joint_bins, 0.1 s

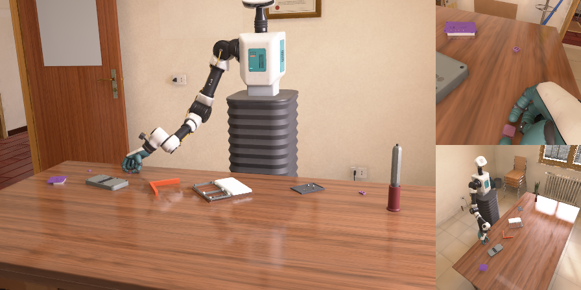R joints 4 23 68 -23 -55 120, 435 -529 -1, 47 -7 -88, -14 -99 0, 12, tips 18 28 107, 17 66 108, 6 44 75, -10 40 66, -22 39 59. Torso joints 405. Base. Camera 2220 583 653, -91 -34 -25, -34 94 -4

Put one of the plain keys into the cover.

128 128 128 128 128 128 31 128 128 128 128 128 128 128 128 128 128 128 128 128 128 128 128 128 128 128
